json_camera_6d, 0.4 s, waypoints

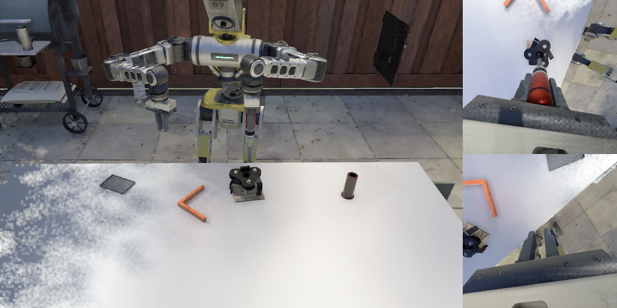R -260 -101 1379, -1 82 58, -87 -29 39, 18. L 65 -103 1236, -1 81 58, 2 -58 81, 33. Base. Camera 1685, 1 -82 -58
{"right": {"position": [-0.260, -0.101, 1.379], "rotation": [-0.488, 0.500, -0.716, -0.873, -0.287, 0.395], "gripper": 0.018}, "left": {"position": [0.065, -0.103, 1.236], "rotation": [-1.000, -0.015, 0.013, 0.019, -0.582, 0.813], "gripper": 0.033}, "base": [0.000, 0.000, 0.000]}

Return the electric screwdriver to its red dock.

{"right": {"position": [-0.260, -0.102, 1.379], "rotation": [-0.488, 0.499, -0.716, -0.873, -0.287, 0.394], "gripper": 0.018}, "left": {"position": [0.210, -0.091, 1.229], "rotation": [-1.000, -0.001, 0.002, 0.003, -0.584, 0.812], "gripper": 0.024}, "base": [0.000, 0.000, 0.000]}
